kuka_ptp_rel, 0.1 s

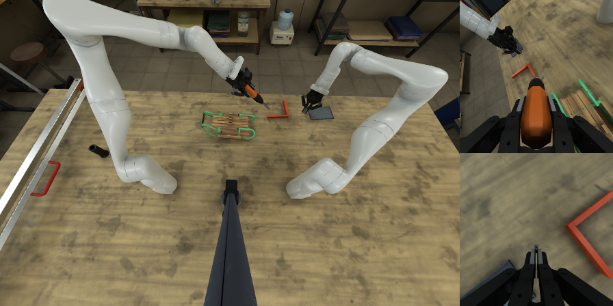R joints -45 72 -71 75 51 88 124, 524 -431 67, -29 19 -94, 56 83 0, 2. L joints -14 47 -68 96 15 33 79, 479 -70 250, 1 -69 -72, -84 39 -39, 33. Camera -101 2 803, 41 1 -91, 3 -100 0

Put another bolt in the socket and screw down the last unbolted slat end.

R: PTP_REL {A1 -0.81, A2 0.32, A3 -0.08, A4 1.27, A5 -3.70, A6 -1.98, A7 -5.63}
R: GRIP(0.0)
L: GRIP(23.2)
